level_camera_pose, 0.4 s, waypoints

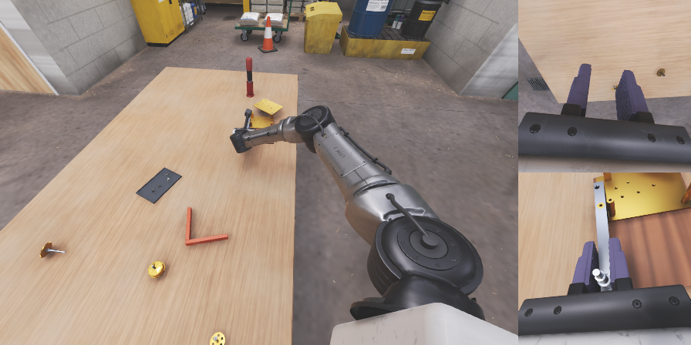R -59 601 759, 6 43 90, 100 0 -6, 14. L -369 331 -177, 0 100 0, 40 0 92, 32. Base. Head -65 50. Camera 644, 0 76 65, 100 0 0
R485650440506543590600500494014 L408583206500600500540500592032 B500500500 E500500

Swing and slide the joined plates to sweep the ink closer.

R467651403505544590600500494000 L408583205500600500540500592032
